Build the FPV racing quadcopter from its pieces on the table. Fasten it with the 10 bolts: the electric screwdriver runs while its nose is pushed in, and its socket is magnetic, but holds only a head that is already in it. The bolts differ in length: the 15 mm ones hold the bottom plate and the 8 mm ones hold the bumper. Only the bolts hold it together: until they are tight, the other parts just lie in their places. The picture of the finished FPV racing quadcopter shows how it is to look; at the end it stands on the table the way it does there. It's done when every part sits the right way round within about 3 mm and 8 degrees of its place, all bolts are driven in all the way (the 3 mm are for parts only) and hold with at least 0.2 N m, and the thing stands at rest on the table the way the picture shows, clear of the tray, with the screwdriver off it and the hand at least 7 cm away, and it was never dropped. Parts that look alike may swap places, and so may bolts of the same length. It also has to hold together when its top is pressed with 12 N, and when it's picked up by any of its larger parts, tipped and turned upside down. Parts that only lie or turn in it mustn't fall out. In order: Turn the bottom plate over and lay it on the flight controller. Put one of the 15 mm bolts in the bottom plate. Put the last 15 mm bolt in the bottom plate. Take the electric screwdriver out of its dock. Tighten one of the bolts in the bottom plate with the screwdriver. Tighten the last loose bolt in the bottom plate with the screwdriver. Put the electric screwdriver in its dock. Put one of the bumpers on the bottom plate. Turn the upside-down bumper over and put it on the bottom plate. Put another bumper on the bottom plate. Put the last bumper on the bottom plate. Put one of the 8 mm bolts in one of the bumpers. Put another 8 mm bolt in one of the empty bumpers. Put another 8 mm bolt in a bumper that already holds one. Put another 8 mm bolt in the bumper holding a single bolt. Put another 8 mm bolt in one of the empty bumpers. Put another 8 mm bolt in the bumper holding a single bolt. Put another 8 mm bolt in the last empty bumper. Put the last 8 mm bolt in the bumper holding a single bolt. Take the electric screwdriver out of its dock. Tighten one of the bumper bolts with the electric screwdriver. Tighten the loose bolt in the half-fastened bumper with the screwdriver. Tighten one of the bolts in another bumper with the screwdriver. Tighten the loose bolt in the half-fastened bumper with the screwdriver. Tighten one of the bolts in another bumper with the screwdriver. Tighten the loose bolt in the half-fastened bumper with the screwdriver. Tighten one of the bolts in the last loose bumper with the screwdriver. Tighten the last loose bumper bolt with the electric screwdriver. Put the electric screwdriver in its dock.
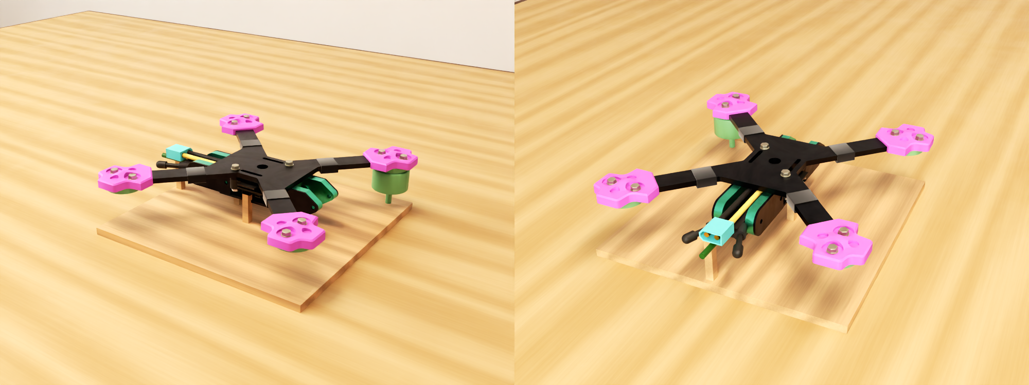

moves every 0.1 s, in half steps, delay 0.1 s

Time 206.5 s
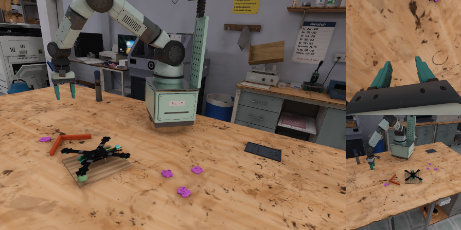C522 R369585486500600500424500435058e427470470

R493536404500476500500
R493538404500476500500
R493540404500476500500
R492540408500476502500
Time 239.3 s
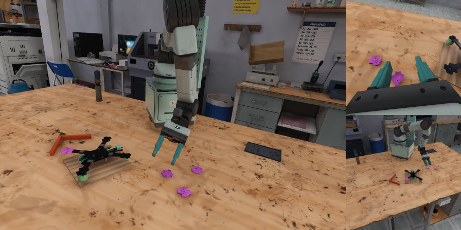C522 R497598392465554423406479528058e503487420

R514526507474510481500
R511530506476508482500
R509532504479506486500
R509526502486504491500
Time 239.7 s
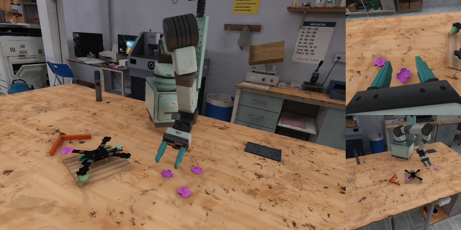C522 R499603393467545417407497536058e504502416

R505518503493502495500
hold
hold
hold
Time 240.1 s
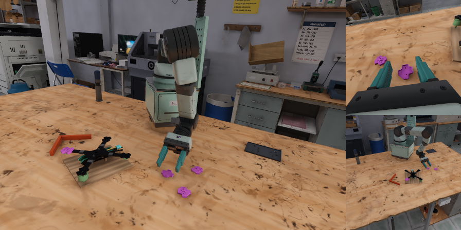C522 R500606393467543416407500537058e505506415

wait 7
R500500500498500500494
R500502500
R500504500
R500508498
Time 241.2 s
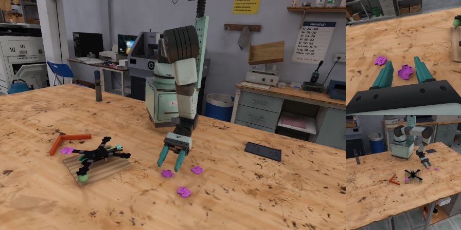C522 R500606393467542416407500537052e505507415

R500510500
R500512500
R500512500
R500512500
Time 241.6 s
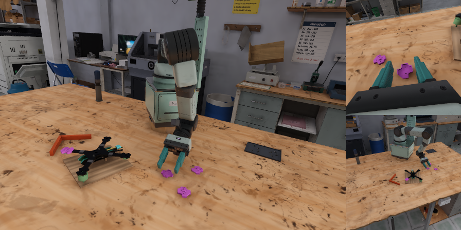C522 R500608393467542416407500537052e505509415

R500512502
R500510502
R502508500
R502506500
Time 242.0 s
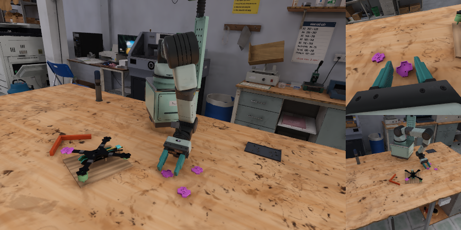C522 R500610393467542416407500537052e506511414

R500506500
R498506500
R498506500
hold
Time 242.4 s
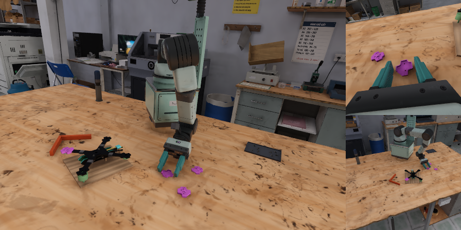C522 R500611393467542416407500537052e506512414

R500500500
hold
hold
hold
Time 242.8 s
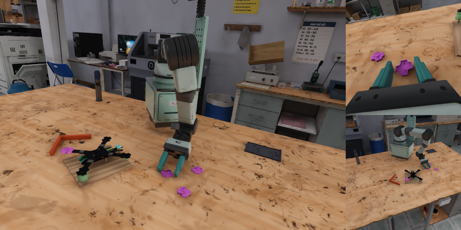C522 R500611393467542416407500537052e506512414

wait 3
R500500500500500500497
R500500500500500500496
R500500500502500500509
R500500500502500500497
hold
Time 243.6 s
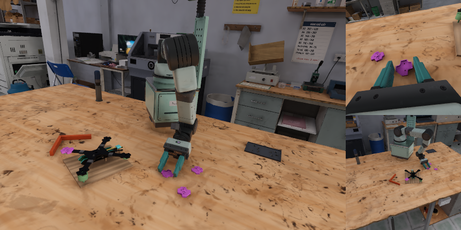C522 R500611393467543416407500537048e506511414

hold
R500500500498500500497
hold
R500500500500500500497
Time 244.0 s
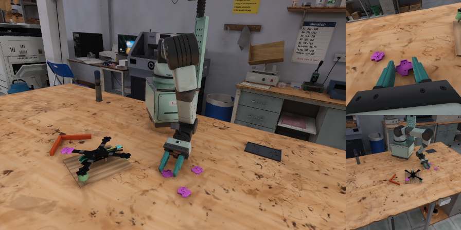C522 R500611393467543416407500537043e506512414

hold
hold
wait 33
R500498500
R500494500
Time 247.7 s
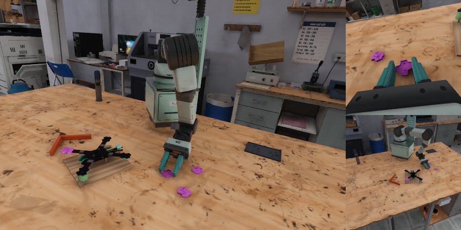C522 R500611393467543416407500537041e506512414

R500488500
R500482498502502498500
R500478498505504495500
R498480498508506490500
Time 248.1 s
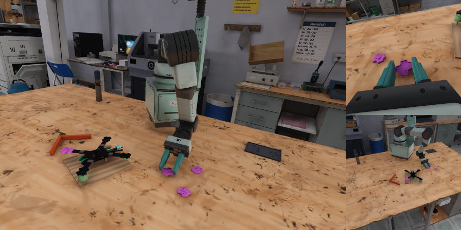C522 R500608393466544417407501538041e504507415

R496484499513508483500
R491490498516510478500
R489494498520512476500
R490498500521512473500
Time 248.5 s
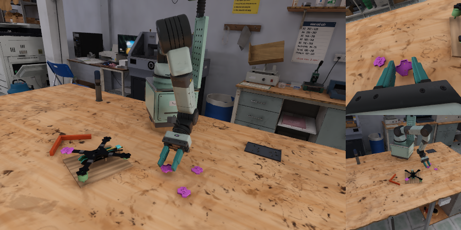C522 R499606393468557425411509545041e496496416

R490498500523512471500
R492500500523512471500
R491500498521512473500
R491500498521512473500
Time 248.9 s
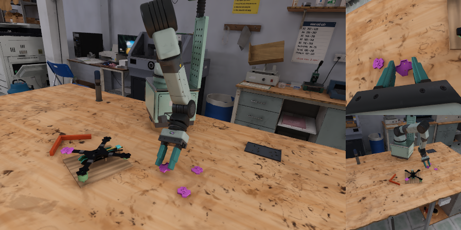C522 R497606393475574437418518554041e485486420

R492500500521512473500
R492500500523512473500
R491500498523514473500
R491500498521514473500
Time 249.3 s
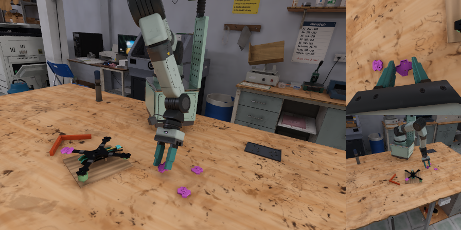C522 R495606393485586452428523565041e475479426

R494500499521512473500
R494502501521512473500
R492502502521512471500
R492504502523512471500
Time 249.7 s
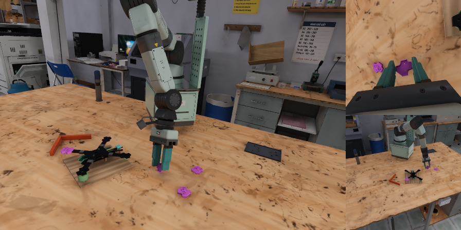C522 R494606393497593465437526574041e470476429

R492504500523512473500
R496504499521512473500
R494504501521514473500
R494504499521514471500
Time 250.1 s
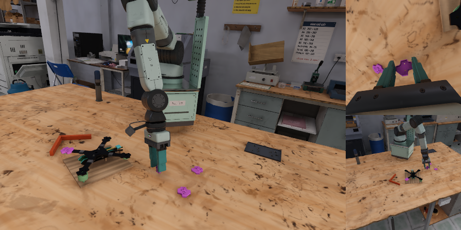C522 R493607393513597479449525583041e470474430

R495502497521512471500
R496504499521512473500
R496504501523512473500
R495506503523512473500
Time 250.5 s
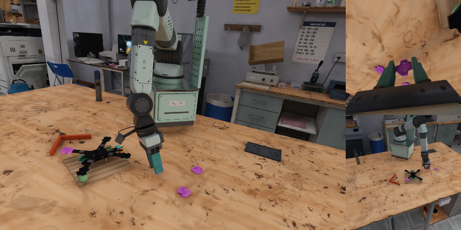C522 R492608393533594493463520591041e479476426

R495504503521512473500e477534488
R495506503521514473500
R495504503521514473500
R495504503521512473500
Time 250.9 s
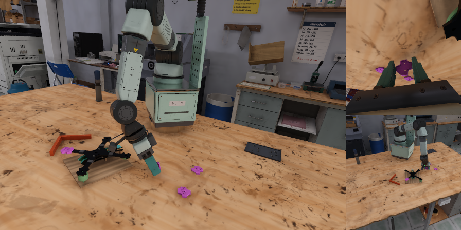C522 R491609393548588502474512596041e476481424

R496504501519510474500
R496506501518510476500
R496506501514510481500
R498504500510506488500
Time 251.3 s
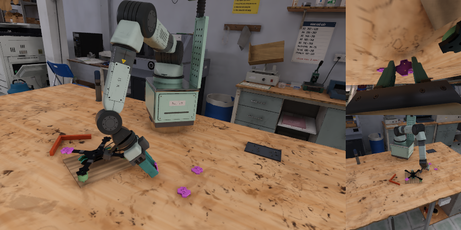C522 R490610394564577509483502599041e469492422

R500502500507504493500
hold
hold
hold
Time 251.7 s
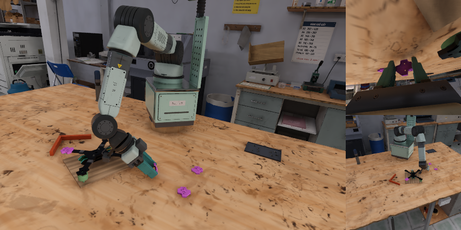C522 R490610394566574511485499599041e468494422

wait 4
R500502500
R500506500
R500508500
R500506500
R500504500
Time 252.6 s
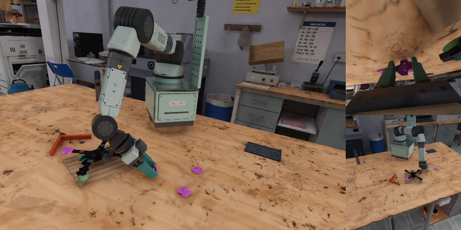C522 R490611394566574511485499599041e468495421

R500504500
R500504500
R500504500
R500500500
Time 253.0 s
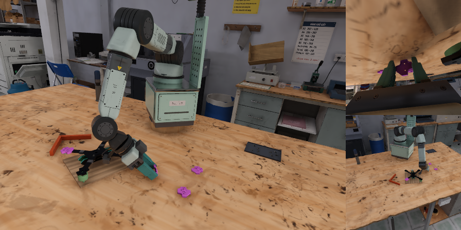C522 R490612394566574511485499599041e468495421

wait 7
R498500500
R496502501
R494504499499500504500
R492504500498500511500
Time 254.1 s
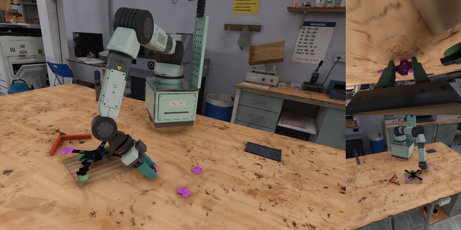C522 R490612394566574511485499599041e468495421

R489506498498500519496
R487506498495500527509
R489506498495500534500
R489508498495500536500
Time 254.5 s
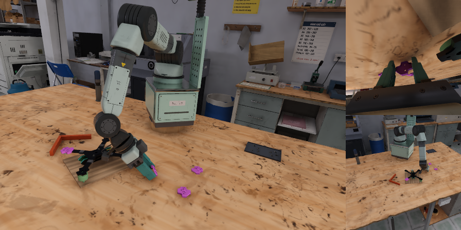C522 R488612394556583509485500599041e474490421

R496508499495500538500
R496508499493500538500
R498506500493500538500
R498506500495500536500
